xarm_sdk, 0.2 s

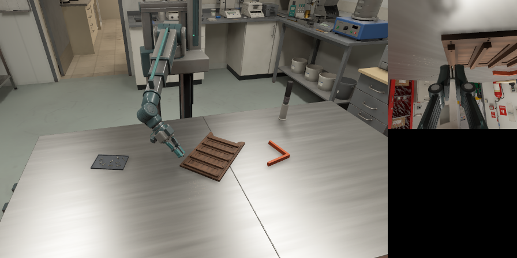R 743 -87 67, 48 53 -70, -72 69 2, 6. Base. Camera 1616 -243 773, -81 20 -55, 24 97 0
arm.set_servo_cartesian([743.1, -86.5, 67.4, 178.1, 45.8, -135.1])
arm.set_gripper_position(57)
base.move(0.0, 0.0, 0.0)

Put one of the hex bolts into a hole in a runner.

arm.set_servo_cartesian([746.7, -80.2, 52.4, 178.0, 50.1, -134.7])
arm.set_gripper_position(46)
